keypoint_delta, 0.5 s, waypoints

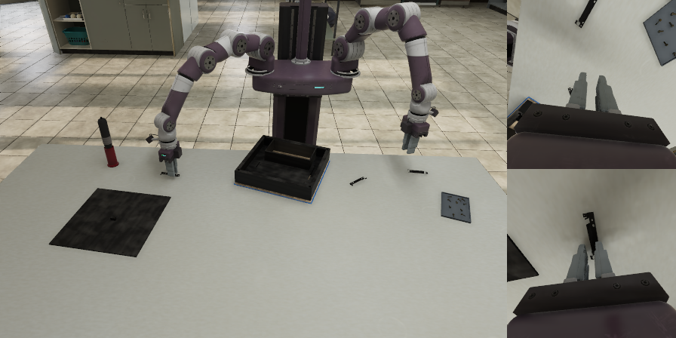R -329 852 1225, 0 100 0, 23 0 97, 16. L 591 721 1194, 0 100 0, 29 0 -96, 20. Base. Camera 877, 0 56 83, 100 0 0

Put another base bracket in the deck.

R500512502500499500500499500 B500500500
